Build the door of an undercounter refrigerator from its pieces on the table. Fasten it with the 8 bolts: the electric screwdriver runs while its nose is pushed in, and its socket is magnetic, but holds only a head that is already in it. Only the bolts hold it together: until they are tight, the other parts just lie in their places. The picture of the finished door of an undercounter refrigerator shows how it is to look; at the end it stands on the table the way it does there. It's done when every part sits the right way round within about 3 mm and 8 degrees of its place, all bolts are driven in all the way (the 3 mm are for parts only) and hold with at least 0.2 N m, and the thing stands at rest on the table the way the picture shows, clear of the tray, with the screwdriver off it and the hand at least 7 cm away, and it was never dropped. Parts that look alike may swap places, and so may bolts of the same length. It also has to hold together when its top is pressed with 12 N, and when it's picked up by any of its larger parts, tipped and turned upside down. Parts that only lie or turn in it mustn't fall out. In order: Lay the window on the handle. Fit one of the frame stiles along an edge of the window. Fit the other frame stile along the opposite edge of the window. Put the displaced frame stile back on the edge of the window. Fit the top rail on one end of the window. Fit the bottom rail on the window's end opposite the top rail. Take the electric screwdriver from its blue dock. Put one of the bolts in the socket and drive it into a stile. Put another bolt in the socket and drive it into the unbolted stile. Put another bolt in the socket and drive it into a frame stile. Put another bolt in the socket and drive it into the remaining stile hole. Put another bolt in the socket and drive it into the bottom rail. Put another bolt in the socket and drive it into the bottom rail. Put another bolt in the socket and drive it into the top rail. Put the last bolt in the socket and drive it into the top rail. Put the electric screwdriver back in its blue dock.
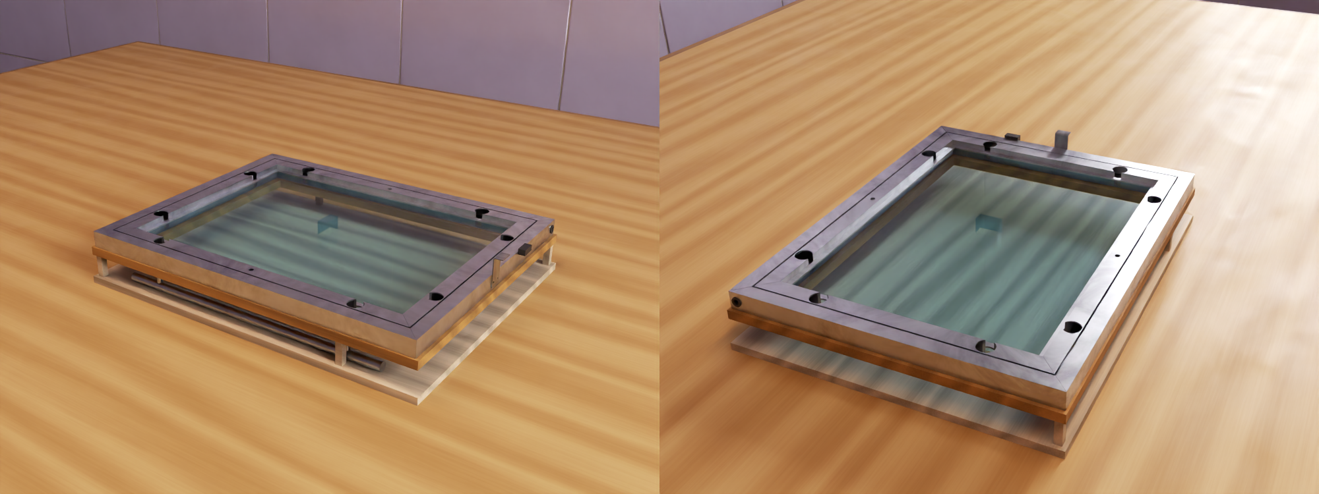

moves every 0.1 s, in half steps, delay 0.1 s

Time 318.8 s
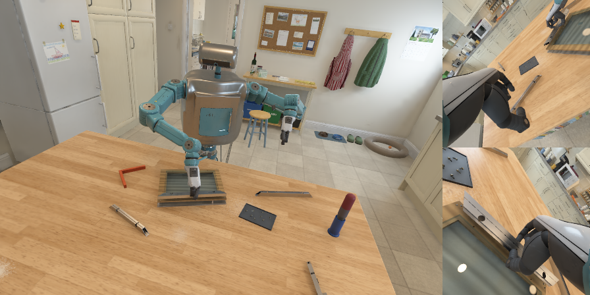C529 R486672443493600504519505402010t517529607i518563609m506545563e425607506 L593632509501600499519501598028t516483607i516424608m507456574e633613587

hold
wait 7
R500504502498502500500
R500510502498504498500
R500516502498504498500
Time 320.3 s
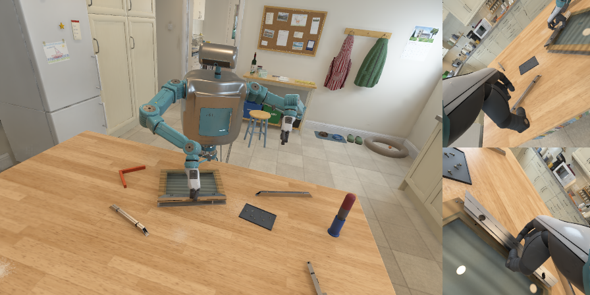C529 R486676444495600502516503401010t517529607i518563609m506545563e425609507 L593632509501600499519501598028t516483607i516424608m507456574e633613587

R500502508506500501500
R499500506509500502500
R499500504513500501500
R498500502513500501500
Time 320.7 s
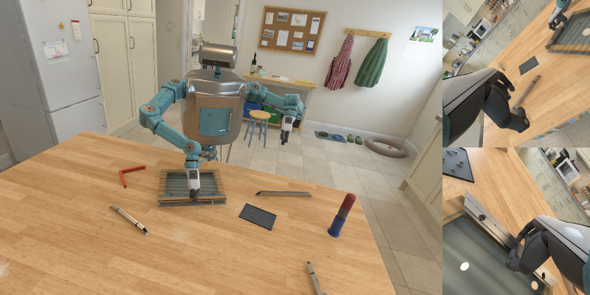C529 R486677446494599509516510402010t517529607i518563609m506545563e426609507 L593632509501600499519501598028t516483607i516424608m507456574e633613587

R498500502511500502500
R500500502506500501500
R500502500504500501500
hold
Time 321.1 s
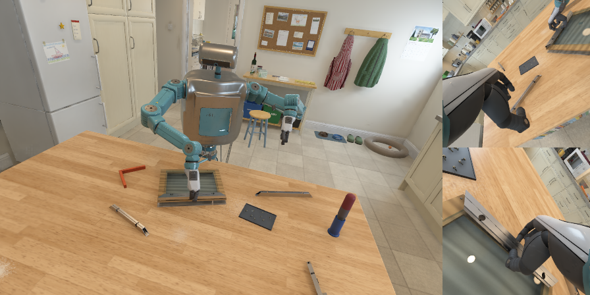C529 R486677446493599514516515402010t517529607i518563609m506545563e428608506 L593632509501600499519501598028t516483607i516424608m507456574e633613587

R500504498502500500500
R500504498502500500500
hold
Ri502489495
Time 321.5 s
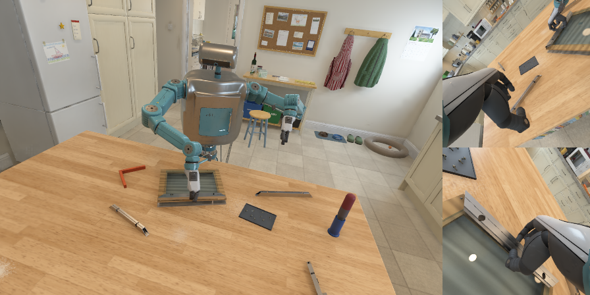C529 R486677446493598516516517403010t517529607i518563608m506545563e428609506 L593632509501600499519501598028t516483607i516424608m507456574e633613587

R500504500
hold
Rt500506495
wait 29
R500502500
R500500498
